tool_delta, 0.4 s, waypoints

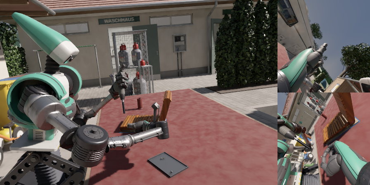R -90 367 881, -96 7 27, 28 31 91, 0, tips 18 41 106, 19 53 108, 7 45 62, -10 43 56, -22 42 51. L -135 120 944, -31 -43 -85, -93 31 18, 0, tips 65 -96 79, 21 -40 74, 5 -41 76, -11 -35 72, -28 -43 75. Base. Camera 481, -2 22 97, 100 9 0

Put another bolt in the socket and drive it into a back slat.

R511505519496513507500t503517489i504484488m500500501r500500500l501500500 L475504507499501500501t500500500i500499497m500500497r500499497l500500499 B500500500
